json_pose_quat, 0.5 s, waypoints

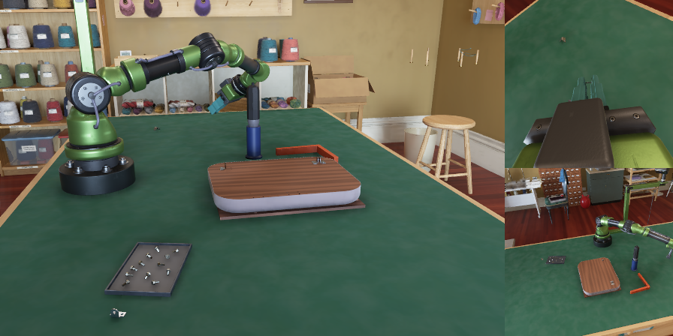R 318 468 77, -62 48 -62, 61 79 0, 12. Camera 200 -1078 375, 15 94 -32, 99 -16 -1
{"arm": {"position": [0.318, 0.468, 0.077], "rotation": [0.411, -0.289, -0.853, -0.141], "gripper": 0.012}}

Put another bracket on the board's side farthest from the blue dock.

{"arm": {"position": [0.314, 0.332, 0.199], "rotation": [0.274, -0.309, -0.906, -0.093], "gripper": 0.008}}
